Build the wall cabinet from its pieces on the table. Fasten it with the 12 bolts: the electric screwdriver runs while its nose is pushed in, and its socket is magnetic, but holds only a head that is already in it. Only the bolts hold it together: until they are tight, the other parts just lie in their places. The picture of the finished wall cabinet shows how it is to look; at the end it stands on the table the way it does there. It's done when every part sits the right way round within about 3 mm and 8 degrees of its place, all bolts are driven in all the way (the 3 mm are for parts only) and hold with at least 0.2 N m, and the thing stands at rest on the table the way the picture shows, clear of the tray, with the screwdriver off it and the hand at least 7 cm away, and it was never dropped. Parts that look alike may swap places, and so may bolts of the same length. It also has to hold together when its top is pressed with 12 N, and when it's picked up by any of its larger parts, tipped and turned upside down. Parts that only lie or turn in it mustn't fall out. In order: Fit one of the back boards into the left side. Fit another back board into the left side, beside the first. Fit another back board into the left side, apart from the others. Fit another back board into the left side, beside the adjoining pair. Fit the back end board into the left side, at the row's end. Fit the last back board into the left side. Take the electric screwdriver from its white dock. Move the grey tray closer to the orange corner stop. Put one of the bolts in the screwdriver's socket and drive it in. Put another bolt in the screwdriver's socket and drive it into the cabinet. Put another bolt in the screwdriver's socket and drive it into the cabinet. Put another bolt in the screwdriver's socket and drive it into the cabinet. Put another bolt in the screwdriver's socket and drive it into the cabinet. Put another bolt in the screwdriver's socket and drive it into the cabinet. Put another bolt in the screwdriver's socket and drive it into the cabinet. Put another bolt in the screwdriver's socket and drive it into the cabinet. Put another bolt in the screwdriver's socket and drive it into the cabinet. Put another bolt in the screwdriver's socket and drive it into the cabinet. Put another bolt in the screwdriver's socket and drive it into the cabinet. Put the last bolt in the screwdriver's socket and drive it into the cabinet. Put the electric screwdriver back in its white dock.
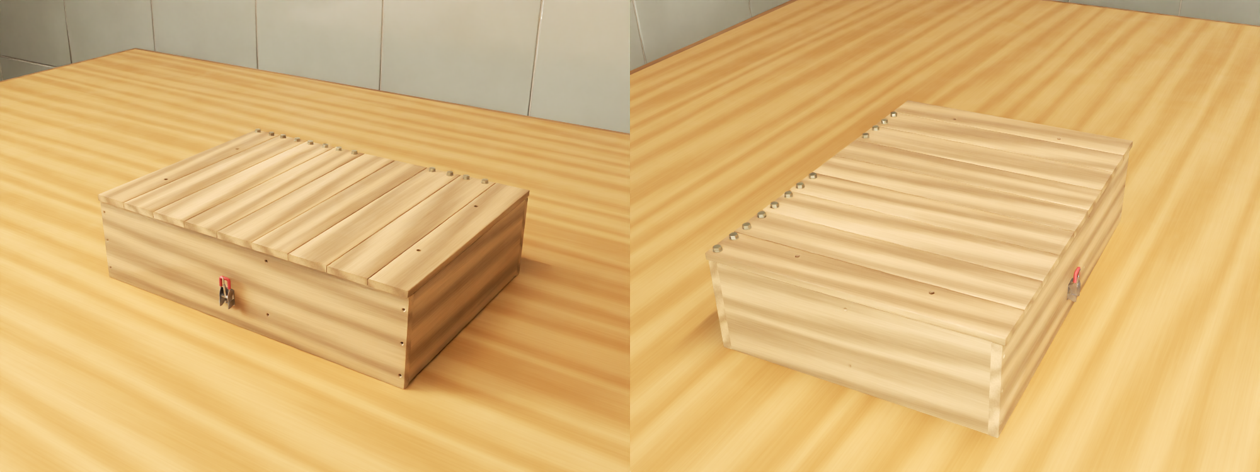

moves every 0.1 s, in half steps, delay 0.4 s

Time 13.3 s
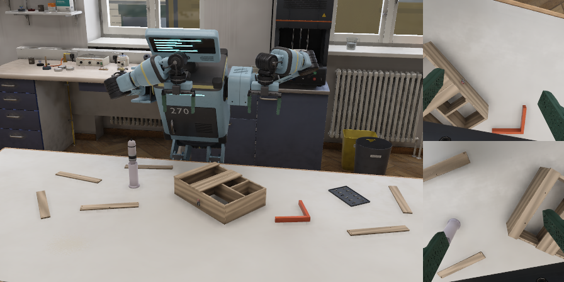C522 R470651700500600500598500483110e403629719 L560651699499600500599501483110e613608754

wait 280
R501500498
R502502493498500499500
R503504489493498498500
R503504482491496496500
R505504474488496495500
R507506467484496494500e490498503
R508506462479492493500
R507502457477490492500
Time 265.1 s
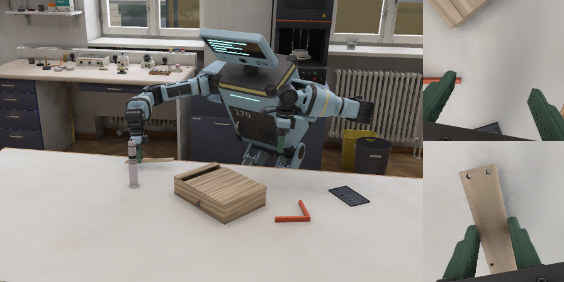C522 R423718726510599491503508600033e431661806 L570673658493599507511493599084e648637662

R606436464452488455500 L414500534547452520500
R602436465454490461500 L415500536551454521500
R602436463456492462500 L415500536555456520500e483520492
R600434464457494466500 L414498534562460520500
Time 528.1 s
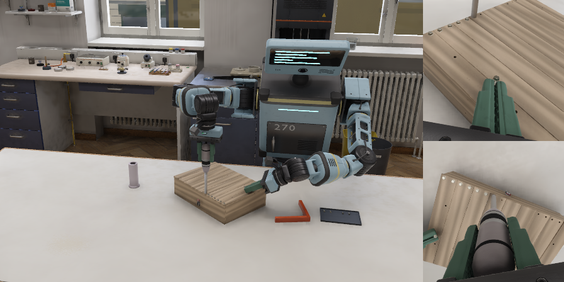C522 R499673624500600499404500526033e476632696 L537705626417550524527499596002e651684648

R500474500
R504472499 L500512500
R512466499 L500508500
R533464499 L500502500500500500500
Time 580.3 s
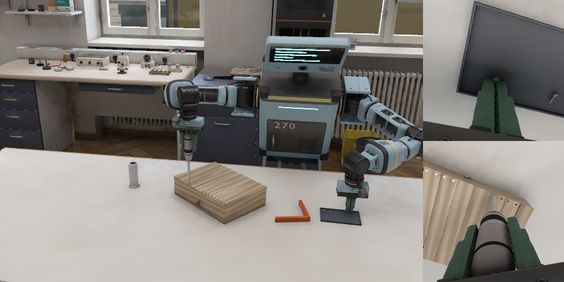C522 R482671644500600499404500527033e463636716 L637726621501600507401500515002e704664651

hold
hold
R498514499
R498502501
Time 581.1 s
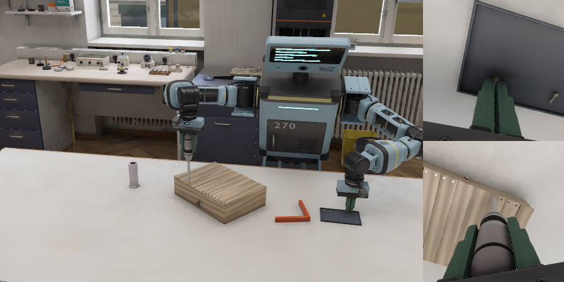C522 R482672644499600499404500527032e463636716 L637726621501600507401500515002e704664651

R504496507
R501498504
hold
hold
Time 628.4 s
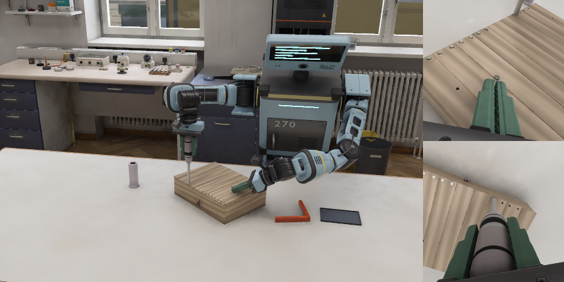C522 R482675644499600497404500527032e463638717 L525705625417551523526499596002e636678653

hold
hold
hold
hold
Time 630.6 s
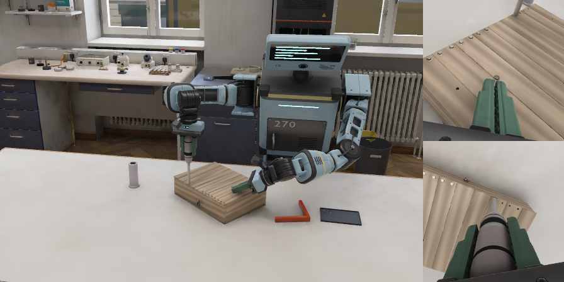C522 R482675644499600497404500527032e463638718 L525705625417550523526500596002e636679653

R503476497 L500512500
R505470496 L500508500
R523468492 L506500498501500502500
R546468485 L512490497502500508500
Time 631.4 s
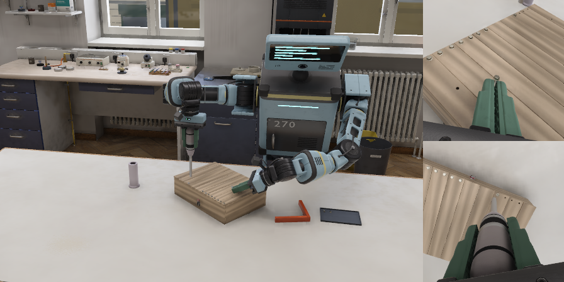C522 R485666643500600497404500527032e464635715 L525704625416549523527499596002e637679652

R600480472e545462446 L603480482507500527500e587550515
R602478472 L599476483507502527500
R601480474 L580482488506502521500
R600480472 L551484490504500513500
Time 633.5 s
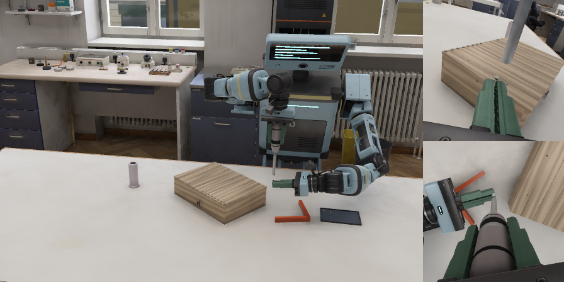C522 R561653619499600497404500527032e509618673 L561694618405516527527500596002e668694657

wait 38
R500500500
R499508498
R501516496
R499520496
R499520496
R499514496
R500510500
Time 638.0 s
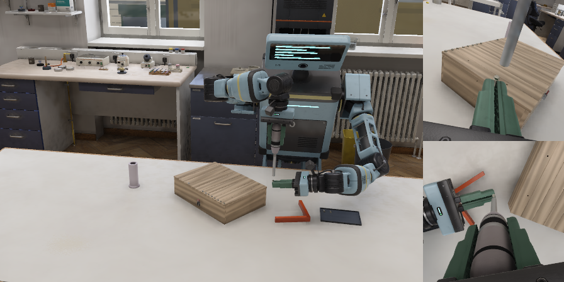C522 R561655619500600497404500527032e508619673 L561694618405516527527500596002e668694657

R502510501
R502510501 L500496500
R504512499
R504514499
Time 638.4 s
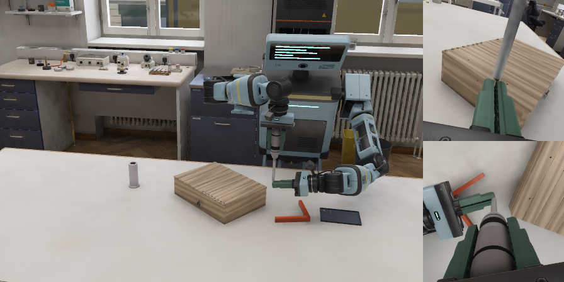C522 R561659618499600497404500527032e508621672 L561694618405516526527499596002e668694657

hold
hold
hold
hold
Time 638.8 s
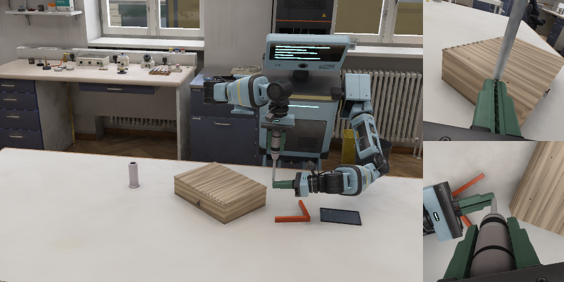C522 R561660618499600497404500527032e508621672 L561695618405517526527499596001e668694657

R501502502
R501498502
hold
R500502500
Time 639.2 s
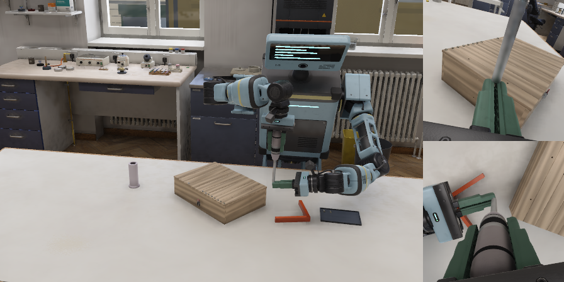C522 R561660618499600497404500527032e508622672 L561695618405517527527500596001e668694656

hold
hold
hold
hold
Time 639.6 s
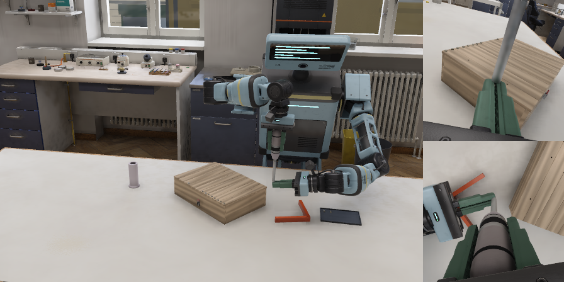C522 R561660618499600497404500527032e508621672 L561694618405516527527500596001e668694656

hold
hold
hold
hold
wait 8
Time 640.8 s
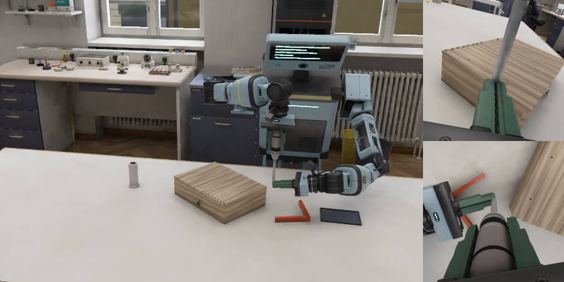C522 R561660618499600497404500527032e508622672 L561694618405516527527500596001e668694657

hold
L500498500501500502515
L500498500501500502511
hold
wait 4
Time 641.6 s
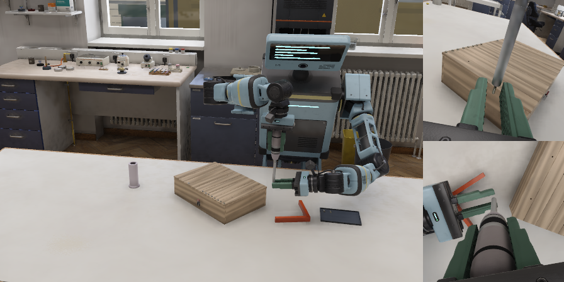C522 R561660618499600497404500527032e508622672 L561694618405515527527500596014e668694657

hold
R500494500 L504500499
R501488502 L510500497
R499478502 L522498496506498490500
R495466504 L536500494514496477500
R480466510 L551508496526492460496
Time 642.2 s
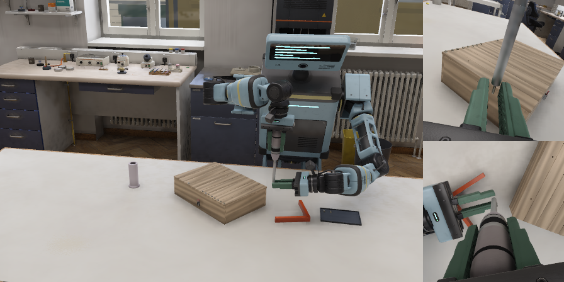C522 R561660618499600497404500527032e508622672 L561694618405515527527500596013e668694657

R457478518 L564520505540486441500
R432494525 L572530513545478429500
R413506530 L576538520544468426500
R403512533e422512549 L581540523541460422500
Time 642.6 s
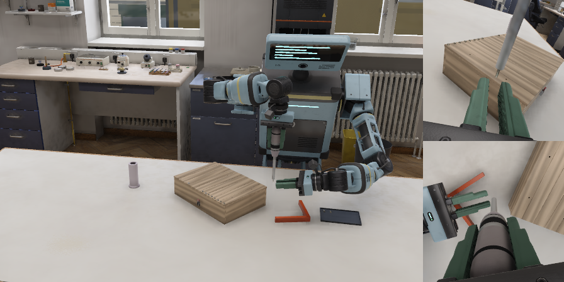C522 R561656618500600497404500527032e508620672 L565694617406522526525493597013e673692655

R401514534 L587542522538454421500
R404514535 L592540518532446422500
R404516535 L593538520524440423500
R402516536 L589536521516436425500
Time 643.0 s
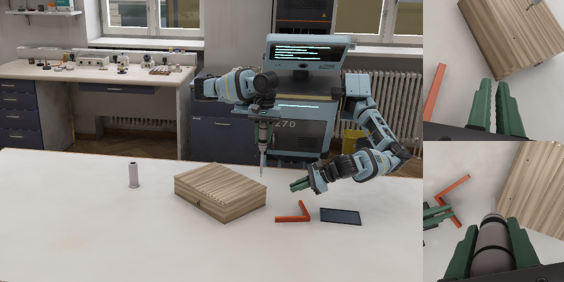C522 R547654623500600497404500527032e497620679 L580700619422557524496457590007e686679650

R400516536 L580538517507436429500
R398518537 L564538513501440435500
R400518536e453516569 L540536508497452451500
R400518536 L519534503495468468500e471508492
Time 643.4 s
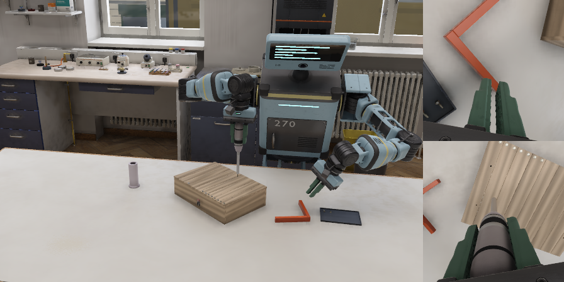C522 R526658631500600497404501527032e481624691 L600709624457589517438458566007e693666647

R401514534 L506526500498486486500
R405514533 L502518501
R418510527e479508551 L499504498500500500500
R437514522
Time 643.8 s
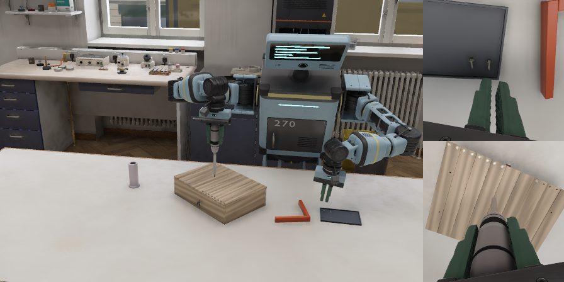C522 R504662639500600497404500527032e469629706 L614717627496600508405493530007e690661645

R464514512
R487512506
R499510502
hold
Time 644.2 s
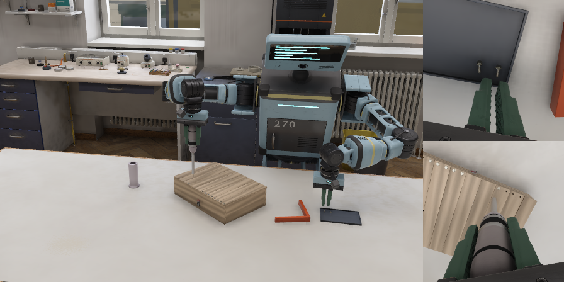C522 R484666646500600497404501527032e463633718 L615721626502600507403500523007e688663645

R500502500
hold
hold
hold
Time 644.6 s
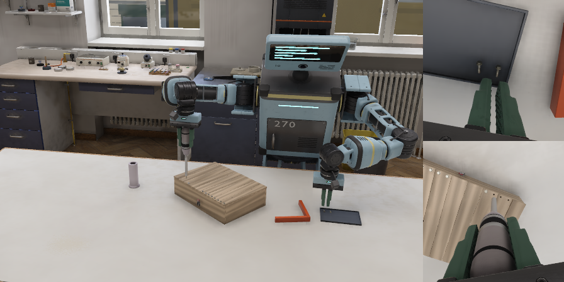C522 R479669648500600497404500527032e462634722 L615721626502600507403500523007e688663644

hold
hold
hold
hold
hold
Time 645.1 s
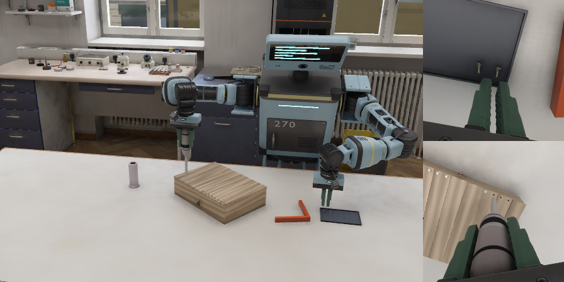C522 R479669648500600497404500527032e462635722 L615721626502600507403500523007e688663644

hold
hold
hold
hold
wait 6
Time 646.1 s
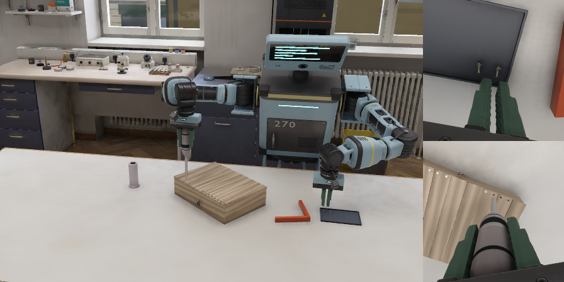C522 R479669648500600497404500527032e462635722 L615721627502600507403500523007e688663644

hold
hold
hold
hold
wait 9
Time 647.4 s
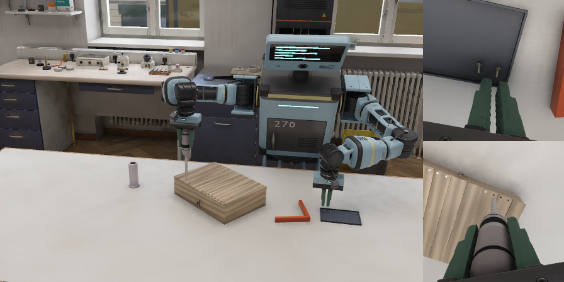C522 R479669648500600497404500527032e462635722 L615721627502600507403500523007e688663644

hold
hold
hold
hold
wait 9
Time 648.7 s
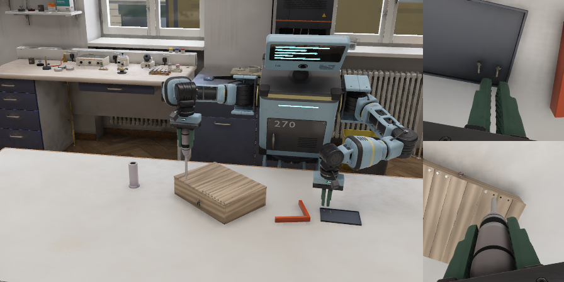C522 R479669648500600497404500527032e462635722 L615721627502600507403500523007e688663644

hold
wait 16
R499502498 L498504501
R498510494 L498514501500496500500
R498516494 L498520499500494500500
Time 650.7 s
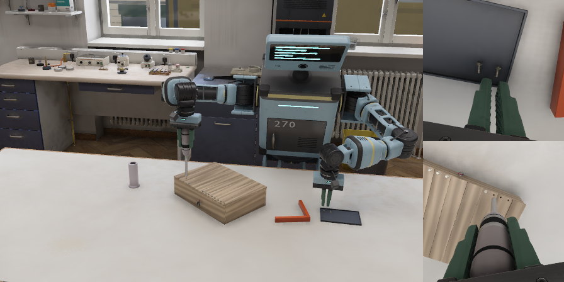C522 R479669648500600497404500527032e462635722 L615721627502600507403500523007e688663644

R499516498 L499520498500494500500
R500514500 L499516498500496500500
R500512500 L501512498
R500512500 L501508498
R500514500 L501508498
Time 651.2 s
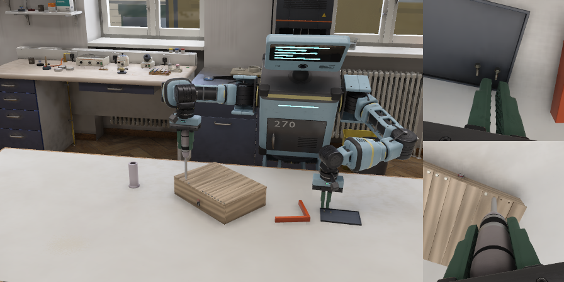C522 R479671647500600497404500527032e462635721 L614723626502600507402500521007e687664645

R500514500 L500508500
L500504500
hold
L500504500500498500497
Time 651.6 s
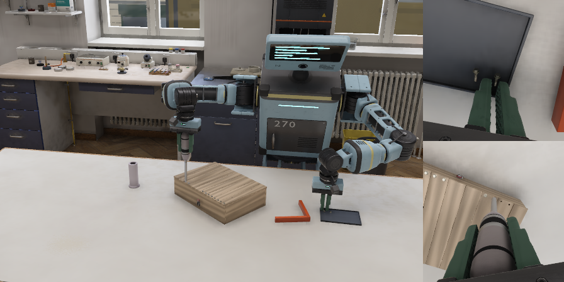C522 R479674647499600497404500527032e462636721 L615726626501600507402500520007e687666645

hold
hold
L500504500502502499497
hold
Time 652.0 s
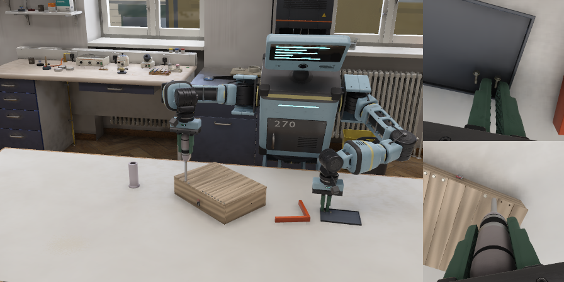C522 R479674647499600497404500527032e462636722 L615726626501600507402500520007e687666645

hold
hold
hold
hold
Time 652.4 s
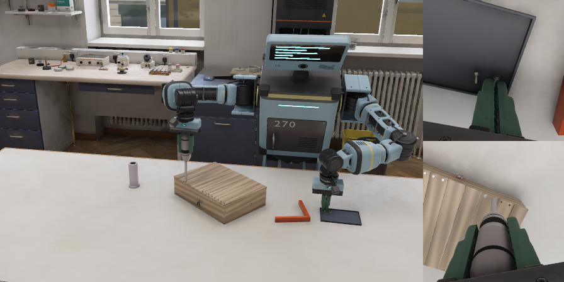C522 R479675647499600497404500527032e462636722 L615726626501600507402500519002e687666645

hold
hold
hold
hold
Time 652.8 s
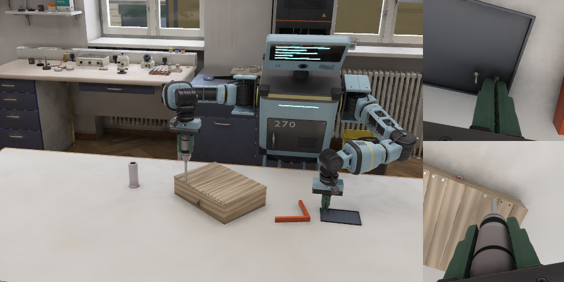C522 R479675647499600497404500527032e462636722 L615726626501600507402500519002e687666645

hold
hold
hold
hold
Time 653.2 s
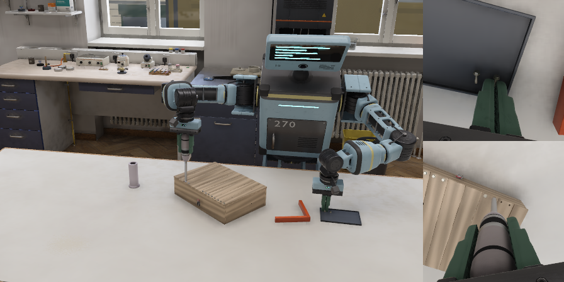C522 R479675647499600497404500527032e462636722 L615726626501600507402500519002e687666645

hold
hold
hold
hold
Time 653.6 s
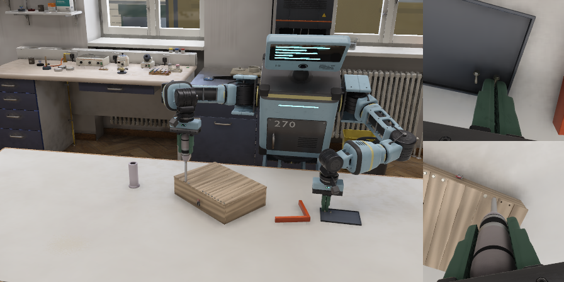C522 R479675647499600497404500527032e462636722 L615726626501600507402500519002e687666645

hold
hold
hold
hold
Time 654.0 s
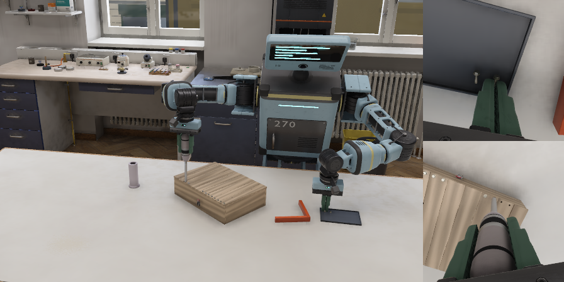C522 R479675647499600497404500527032e462636722 L615726626501600507402500519002e687666645

hold
hold
hold
hold
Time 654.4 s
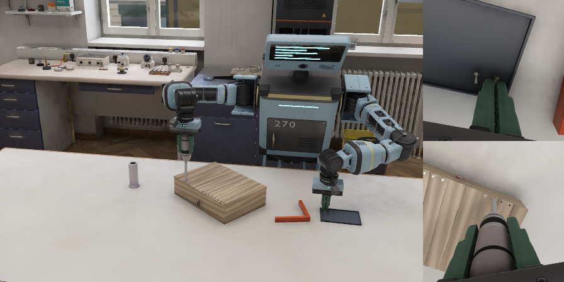C522 R479675647499600497404500527032e462636722 L615726626501600507402500519002e687666645

hold
hold
hold
hold
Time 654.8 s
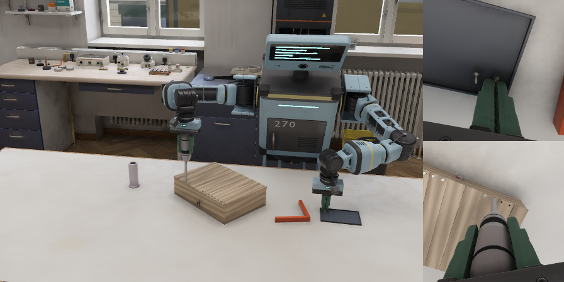C522 R479675647499600497404500527032e462636722 L615726626501600507402500519002e687666645

hold
hold
L500500500
R500508500 L500494500
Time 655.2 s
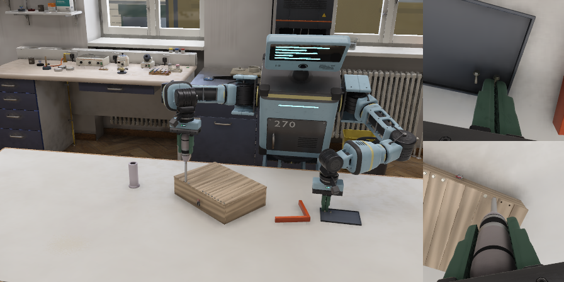C522 R479675647499600497404500527032e462636722 L615726626501600507402500519002e687666645

L496482499501504504500
R500508500 L489468499501516512500
R500508500 L477456500502532522500
L452448501501548535500
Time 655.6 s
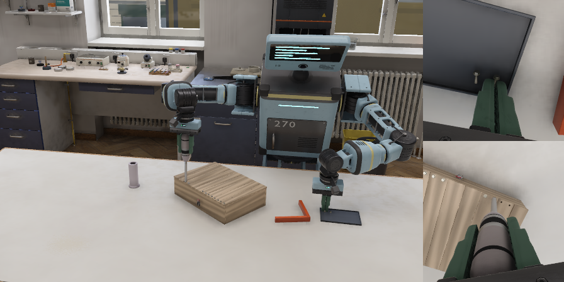C522 R479675647499600497404500527032e462636722 L615726626501600508402500519002e687666645

R500510500 L426446502498560544500
L405448503493566550500
L393454505489564551500
L387464504484562554500
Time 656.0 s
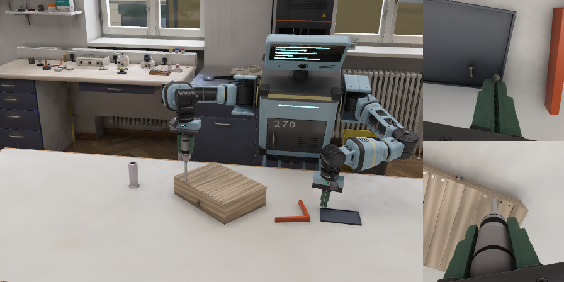C522 R479675647499600497404500527032e462637722 L612720626494599509406491532002e689664645

R498510501 L383476504478560556500
L379484507472558556500e451536503
L380488508466554557500
L380490510460550559500
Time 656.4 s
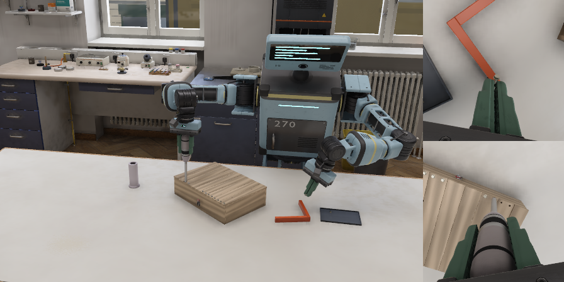C522 R479675647499600497404500527032e462637722 L593709627465592515438465570002e685666644

L382490508460544557500
L382490508464534549500
L383488505471524537500
L387486504483512521500
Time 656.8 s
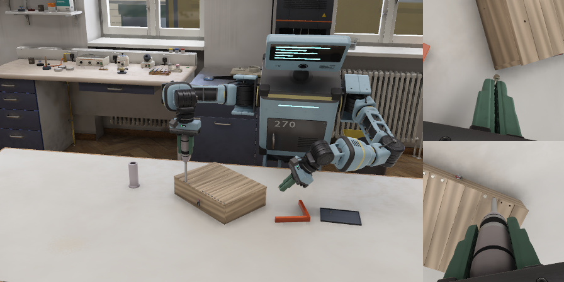C522 R479676647500600497404500527032e462637722 L568704628437575520491467594002e673673645

L393486505492504508500
L406492505
L426502504
L457516502
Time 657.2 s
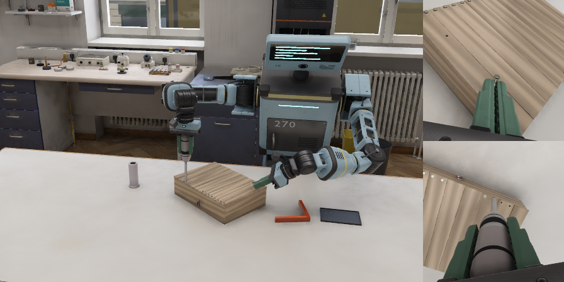C522 R479676647500600497404500527032e462637722 L542702630419554523524495597002e657682649

L481524499
L493522498
L498514499
L500512500
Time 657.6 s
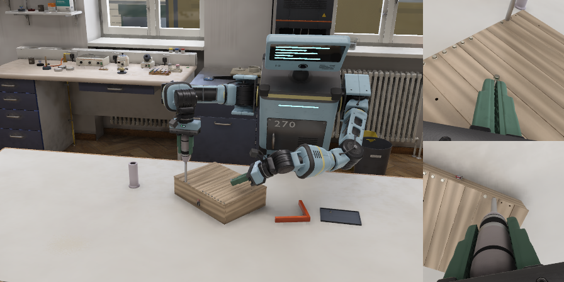C522 R479676647500600497404501527032e462637722 L524700631417551523527499596002e637678652

L500512500
L499512498
L498514499
hold
